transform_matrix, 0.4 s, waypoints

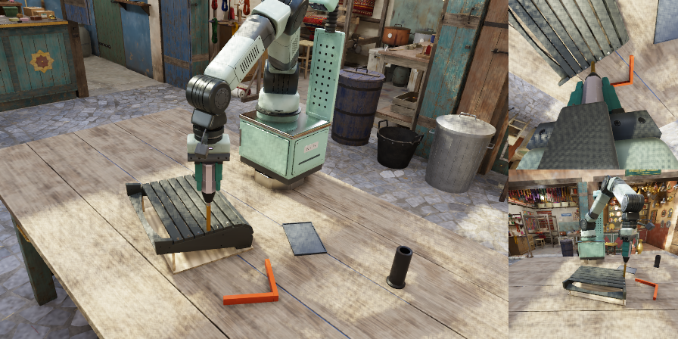R 495 199 243, -1 -2 -100, -80 60 -1, 34. Camera 998 838 713, -63 -62 -47, -71 70 5
matrix: -0.600 -0.800 -0.010 0.495 -0.800 0.600 -0.024 0.199 0.025 -0.006 -1.000 0.243; gripper: 0.034

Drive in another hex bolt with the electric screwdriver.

matrix: -0.428 -0.904 -0.006 0.480 -0.904 0.428 -0.027 0.203 0.027 -0.006 -1.000 0.257; gripper: 0.000
